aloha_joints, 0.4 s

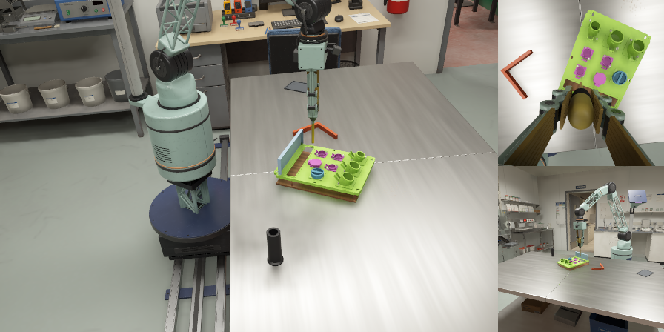R joints 96 25 104 0 51 154, -43 -707 998, 1 0 -100, -94 -34 -1, 34. Torso joints 6. Base. Camera -1257 -1310 1708, 66 49 -57, 55 -83 -9
[1.676, 0.444, 1.818, 0.005, 0.883, 2.682, 0.19, 0.006, 0.000, 0.000, 0.000]

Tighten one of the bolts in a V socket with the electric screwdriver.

[1.675, 0.451, 1.812, 0.005, 0.880, 2.681, 0.14, 0.006, 0.000, 0.000, 0.000]
